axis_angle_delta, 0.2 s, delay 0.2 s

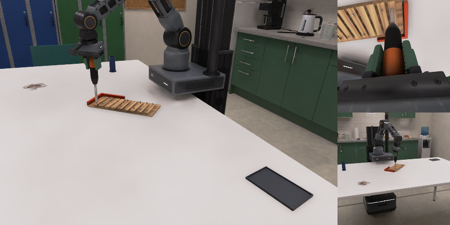R 520 95 191, -10 -12 -99, 76 -65 0, 33. Base. Camera 726 1208 469, -42 -81 -41, -89 45 3

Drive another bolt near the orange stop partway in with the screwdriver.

position: 0.0 0.0 0.1; gripper: 0.0
base: 0.0 0.0 0.0
